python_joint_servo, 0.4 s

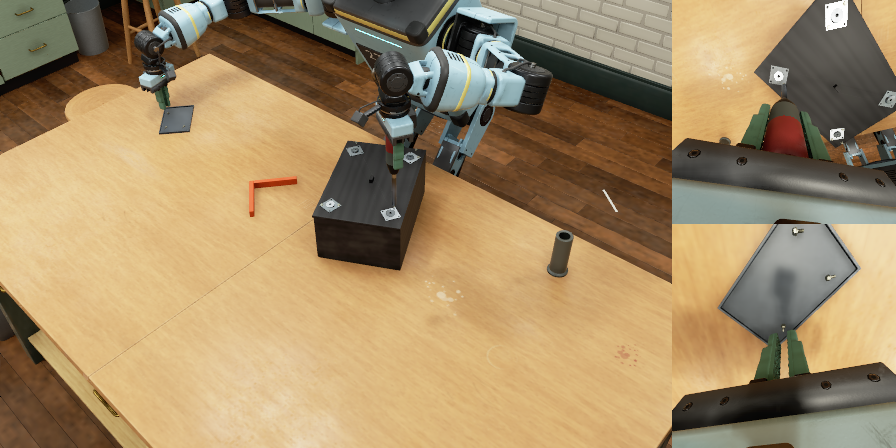R joints 108 67 -87 61 -90 80 -110, 526 -607 39, 0 0 -100, 97 24 0, 11. L joints 140 57 -90 92 -78 107 7, 518 363 287, 0 0 -100, -50 -87 0, 36. Torso joints 360. Base. Camera 1449 1183 1210, -50 -55 -67, -70 71 -6
right.servo_j([1.884, 1.165, -1.514, 1.065, -1.577, 1.401, -1.914])
right.gripper.move(0.011)
left.servo_j([2.452, 0.989, -1.567, 1.601, -1.362, 1.861, 0.124])
left.gripper.move(0.036)
torso.move(0.360)
base.move(0.000, 0.000, 0.000)

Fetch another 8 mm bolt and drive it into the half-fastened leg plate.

right.servo_j([1.852, 1.170, -1.519, 1.117, -1.581, 1.366, -1.887])
left.servo_j([2.443, 0.993, -1.568, 1.606, -1.368, 1.853, 0.124])
left.gripper.move(0.001)
